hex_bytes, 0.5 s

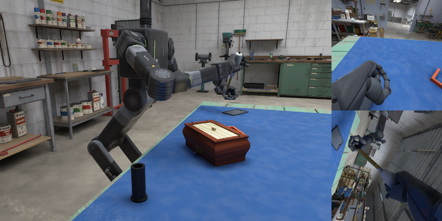R 391 86 1236, 96 8 27, -23 -30 92, 0, tips 17 67 115, 20 78 126, 4 42 122, -12 59 120, -29 65 109. L 388 301 1476, -11 74 -66, -98 1 18, 0, tips 18 -41 106, 19 -53 107, 7 -45 63, -10 -43 56, -22 -42 51. Base. Camera 401, 0 24 97, 100 1 0

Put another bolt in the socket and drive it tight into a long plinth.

A4AA49A3B7E8810806FFF80080080080080080080080080080080080080080080098F88690CA21B37625FFF800800800800800800800800800800800800800800800800800800
